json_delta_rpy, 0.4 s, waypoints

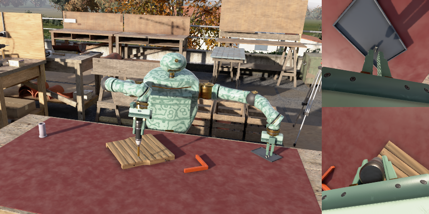R 680 -192 192, 36 -10 -93, -26 -96 0, 32. L 574 545 31, 0 0 -100, 33 94 0, 11. Base. Camera 2092 -129 826, -94 3 -33, 2 100 3

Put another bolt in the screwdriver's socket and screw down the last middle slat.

{"right": {"position": {"x": 0.0, "y": -0.4, "z": -8.8}, "grip": 0.00}, "left": {"position": {"x": -11.8, "y": 4.0, "z": -10.4}}, "base": {"forward": -0.1, "left": 0.0, "turn_left": 0.0}}
